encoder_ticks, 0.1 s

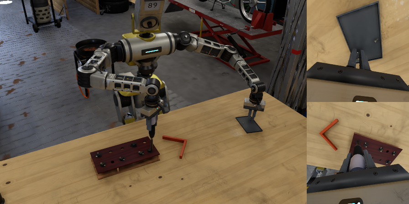R joints 96 38 -97 97 -85 87 28, 464 -160 966, -2 -1 -100, 50 -87 0, 34. L joints 45 66 -61 71 -102 73 -40, 430 495 784, 0 0 -100, -67 -74 0, 10. Torso joints 418. Base. Camera 1428 -606 1794, -76 36 -55, 42 91 0
3140,2483,943,3150,1076,3036,2371,34,2564,2800,1355,2861,885,2874,1597,10,418,0,0,2048

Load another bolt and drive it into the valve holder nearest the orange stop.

3135,2488,939,3162,1068,3028,2379,25,2556,2795,1352,2853,882,2863,1593,10,424,0,0,2048
